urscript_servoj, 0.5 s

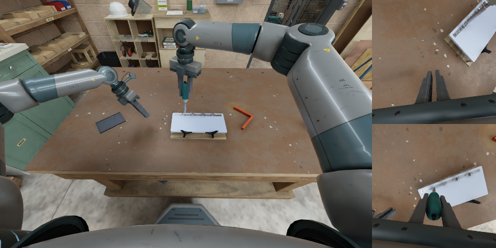R joints 101 11 -96 79 -79 88 -83, 651 16 188, -1 1 -100, -49 -87 0, 32. L joints 87 52 -96 97 -75 65 4, 620 235 72, 0 -42 -91, -59 -73 33, 10. Torso joints 623. Base. Camera 134 4 583, 64 1 -77, 2 -100 0
servoj([1.7560, 0.1852, -1.6681, 1.3778, -1.3727, 1.5408, -1.4444]) # right
rq_move(191) # right
servoj([1.5140, 0.9050, -1.6676, 1.7002, -1.3058, 1.1340, 0.0759]) # left
rq_move(235) # left
set_torso([0.623])
set_base([0.000, 0.000, 0.0000])

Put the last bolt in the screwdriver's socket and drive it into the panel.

servoj([1.7460, 0.1837, -1.6731, 1.3810, -1.3820, 1.5311, -1.4408]) # right
rq_move(254) # right
servoj([1.6011, 0.9708, -1.7870, 1.5960, -1.4149, 1.2751, 0.5877]) # left
set_torso([0.624])
set_base([0.000, 0.000, 0.0006])
